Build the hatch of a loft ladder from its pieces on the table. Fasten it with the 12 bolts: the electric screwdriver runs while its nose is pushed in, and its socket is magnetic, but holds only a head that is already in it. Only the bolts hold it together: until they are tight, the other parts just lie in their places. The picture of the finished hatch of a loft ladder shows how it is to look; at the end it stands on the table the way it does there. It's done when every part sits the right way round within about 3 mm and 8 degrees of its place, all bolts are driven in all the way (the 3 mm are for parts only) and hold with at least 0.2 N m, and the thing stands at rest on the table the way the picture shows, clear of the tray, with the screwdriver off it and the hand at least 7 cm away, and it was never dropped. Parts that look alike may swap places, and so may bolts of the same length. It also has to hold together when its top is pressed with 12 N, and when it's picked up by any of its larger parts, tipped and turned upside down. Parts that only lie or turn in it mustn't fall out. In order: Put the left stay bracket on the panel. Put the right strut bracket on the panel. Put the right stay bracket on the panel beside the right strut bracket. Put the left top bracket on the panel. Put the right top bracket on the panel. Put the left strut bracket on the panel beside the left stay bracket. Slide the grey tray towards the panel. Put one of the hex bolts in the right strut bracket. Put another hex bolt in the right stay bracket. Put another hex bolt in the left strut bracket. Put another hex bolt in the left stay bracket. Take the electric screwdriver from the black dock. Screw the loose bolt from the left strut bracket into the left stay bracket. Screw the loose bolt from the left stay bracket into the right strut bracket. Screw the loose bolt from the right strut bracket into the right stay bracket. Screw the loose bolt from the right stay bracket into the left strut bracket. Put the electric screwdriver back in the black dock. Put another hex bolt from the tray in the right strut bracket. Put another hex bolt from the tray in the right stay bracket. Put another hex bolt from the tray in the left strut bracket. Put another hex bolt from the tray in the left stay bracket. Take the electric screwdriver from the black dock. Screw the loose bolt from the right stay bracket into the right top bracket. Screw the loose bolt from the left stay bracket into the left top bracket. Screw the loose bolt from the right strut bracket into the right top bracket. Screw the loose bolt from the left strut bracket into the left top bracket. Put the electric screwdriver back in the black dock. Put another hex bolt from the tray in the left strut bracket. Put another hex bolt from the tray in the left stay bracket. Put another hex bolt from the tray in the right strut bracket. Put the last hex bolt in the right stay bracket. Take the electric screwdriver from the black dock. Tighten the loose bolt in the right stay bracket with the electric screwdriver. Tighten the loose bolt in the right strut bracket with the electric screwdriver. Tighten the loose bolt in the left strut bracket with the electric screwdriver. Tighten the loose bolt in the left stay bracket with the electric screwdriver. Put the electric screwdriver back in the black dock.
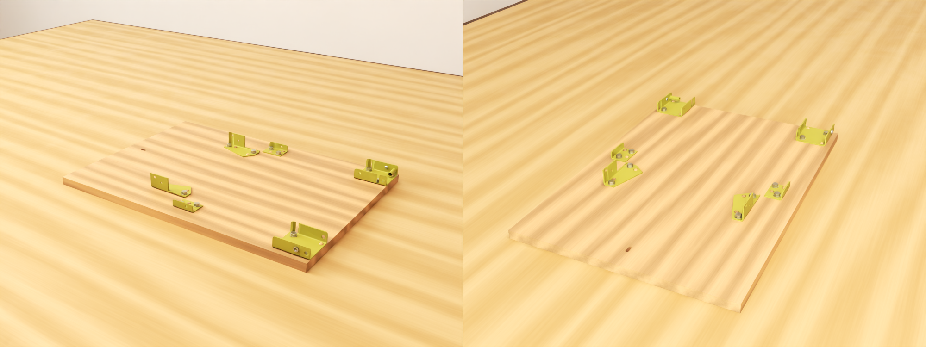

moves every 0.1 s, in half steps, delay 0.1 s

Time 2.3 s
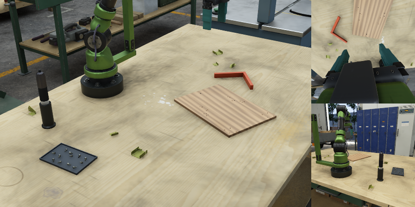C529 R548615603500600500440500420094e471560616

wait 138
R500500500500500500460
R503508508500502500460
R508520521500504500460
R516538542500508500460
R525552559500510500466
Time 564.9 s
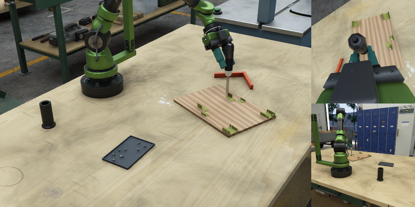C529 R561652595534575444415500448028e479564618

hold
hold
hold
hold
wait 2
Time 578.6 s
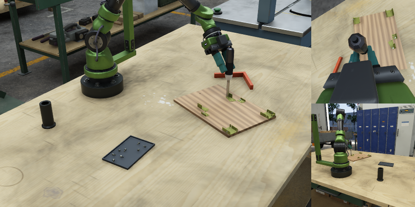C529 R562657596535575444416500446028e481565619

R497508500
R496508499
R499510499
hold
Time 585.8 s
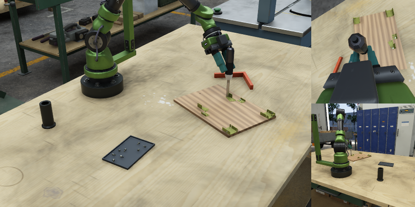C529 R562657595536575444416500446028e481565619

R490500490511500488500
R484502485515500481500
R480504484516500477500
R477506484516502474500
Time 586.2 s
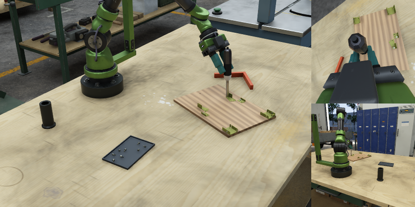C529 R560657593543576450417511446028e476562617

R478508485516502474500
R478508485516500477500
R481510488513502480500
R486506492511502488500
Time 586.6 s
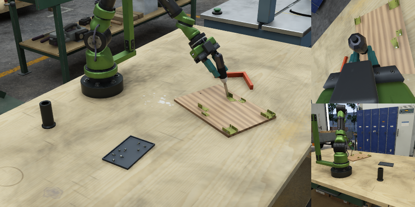C529 R555658590558571460422535448028e469559616

R490502496506502497500
R493498499
R497496500
R500490500499500501500
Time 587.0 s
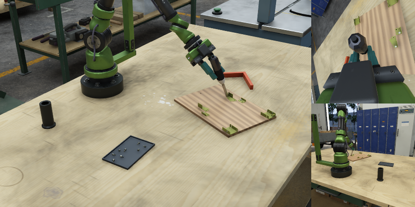C529 R553658589562570463423542451028e467559615

R503484500497500503500
R506476500493500507500
R506468500490500510500
R499468499495502509500
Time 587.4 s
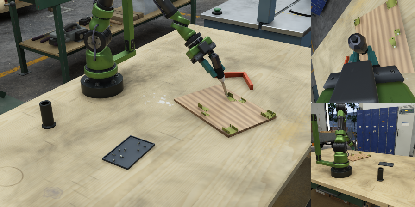C529 R553656589559571461422538450028e466558617

R490466490500508506500
R478446477503514503500
R468426467504520504500
R462420464504522507500
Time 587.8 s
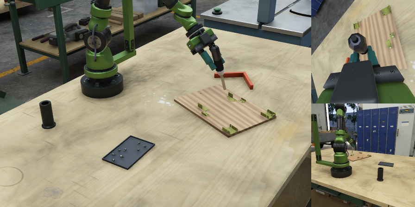C529 R551647587553573457417533455028e459556618

R458424463504526507500
R445444457506532508500
R432466450506536511500
R426486444507540512500
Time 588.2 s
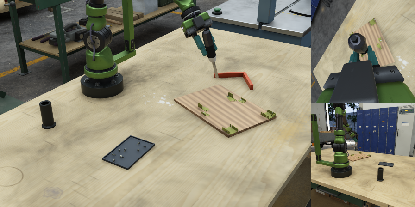C529 R541632578540578452408530474028e448554620

R423496442507542512500
R426498433506542511500
R431496427505538510500
R438498420505534510500
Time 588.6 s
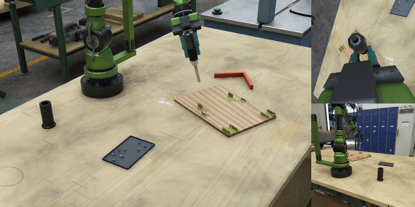C529 R524630566517584448403523504028e446554620

R444498417503532508500
R445498415503530508500
R445500418502530507500
R440500424502532507500
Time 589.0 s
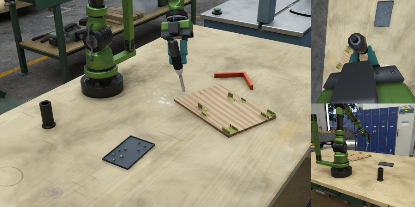C529 R511630548498586449406515529028e450555616

R433498431503534508500
R425498446503536508500
R415498459503538508500
R410498470503540508500
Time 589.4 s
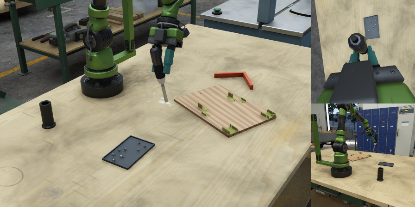C529 R497630533481587454416509553028e454556611

R407498476505542510500
R405498482505544510500
R403496489502544510500
R401496495502544510500
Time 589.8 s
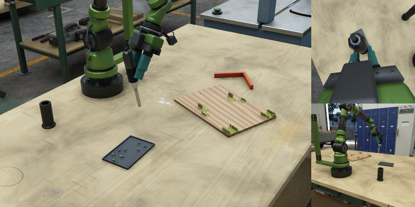C529 R476630527462586467436502577028e455556607

R400498499503544508500
R404498503503544508500
R404496509500546508500
R406496519500548508500
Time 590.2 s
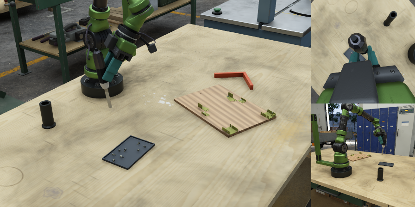C529 R454629527448584484466497594028e455557605

R406498527500548508500
R408500531500548508500
R408500534500548508500
R411498540500548508500
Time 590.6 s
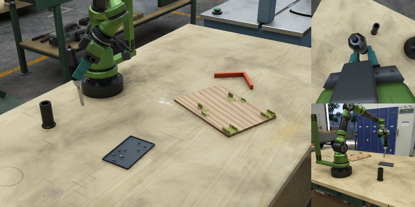C529 R433629532441581505502496600028e453557602

R414496545499550507500
R418498552499552507500
R423500556499550507500
R434504553499544507500
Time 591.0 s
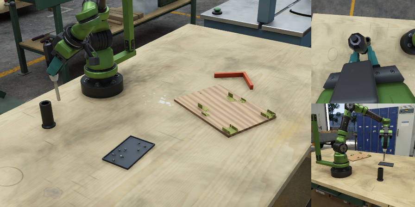C529 R414629542443578527540497592028e451557600

R446504546499536504500
R468504528499522501500
R486502512499510501500
R497500503
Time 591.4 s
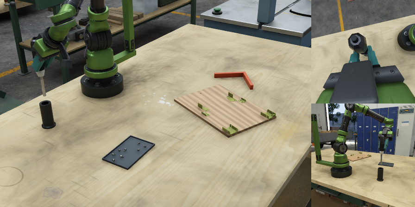C529 R403630552450577540563500578028e448557599

R500498500501500501500
hold
hold
R500500500
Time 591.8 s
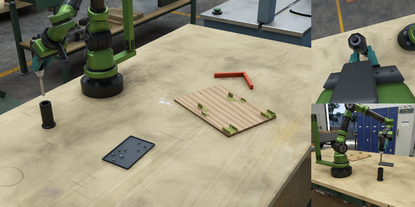C529 R402630552450576541564500577028e448557599

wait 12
R500500500
R501506499
R501512499
R503516500
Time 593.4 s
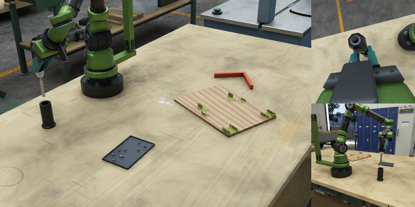C529 R402631552450576541564500577028e448558599

R503520500
R500524500
R499530501
R500536500
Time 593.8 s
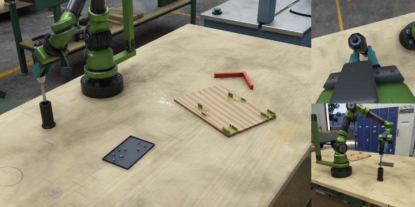C529 R402636552450576541564500577028e449558597

R500542500
R500544500
R501544499
R500540500
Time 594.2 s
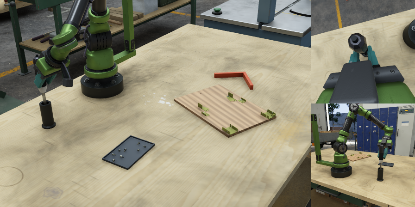C529 R402646552450576541564500577028e451560592

R500534500
R500528500
R499524499e497506486
R500520500
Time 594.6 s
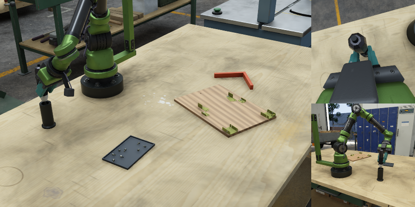C529 R402654552450576541564500577028e453563587

R500514500
R501510499
R500506500
R500504500
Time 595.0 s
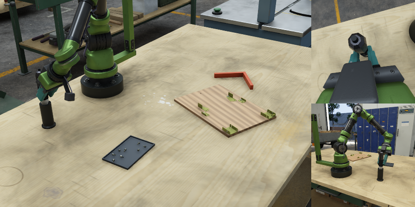C529 R402657552450576541564500577028e452564585

R500502500
R500502500
hold
hold
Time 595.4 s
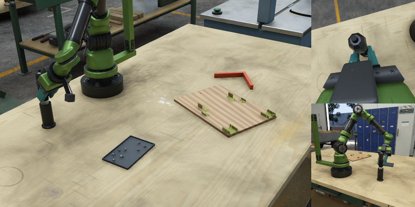C529 R402658552450576541564500577028e452564585

R500500500
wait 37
R499500501500500500522
hold
hold
hold
hold
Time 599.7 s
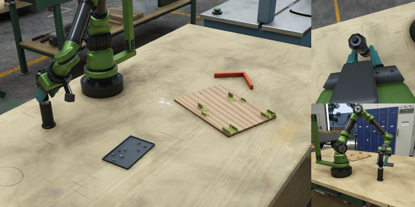C529 R402658552450576541564500577046e452564585

hold
R501500499
R504500496
R511500491
R519498485
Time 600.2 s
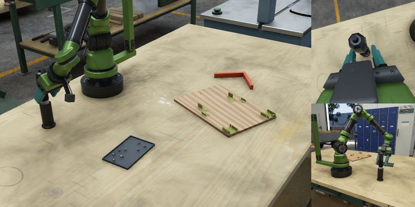C529 R402658552450576541564500577050e453564585

R530496476
R540494469
R550492462500496500500
R555494456499490499500
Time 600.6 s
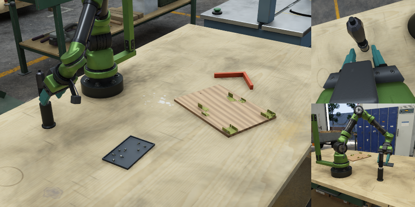C529 R409657547450576541564500577050e455566583

R562502454497478494461
R567512458494462489500
R571520462493450488500
R575526464492444485500
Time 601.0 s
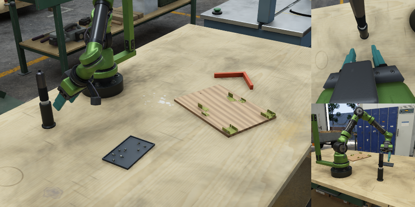C529 R422657538447579530550500587049e459566583

R577530465495442482500
R575530466498442482500
R578532466499442483500
R582532468499442483500
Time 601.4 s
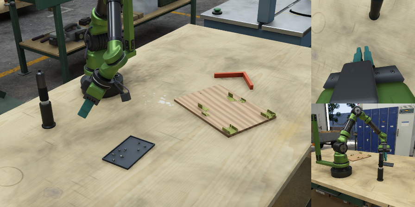C529 R439663530450586505508499600011e461565587

R587530472502442483500
R588526473505442483500
R588528473507442484500e497506486
R588532476507442484500
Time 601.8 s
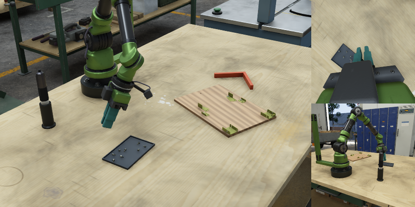C529 R458670523463592487464499593011e463565587

R581532480508446486500
R569530485508456488500
R549520489505470491500
R524510495504484496500
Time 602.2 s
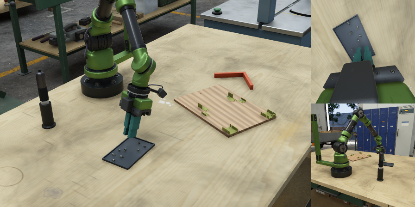C529 R475677519479596481431499572011e463569582

R507504498501494499500
R500500500
hold
R500500500500500500500
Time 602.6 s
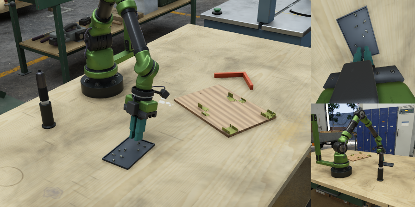C529 R478678518483597481426500567011e463569580

hold
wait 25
R500500500499500501500
R499500501495500506500
R499502501486500512500
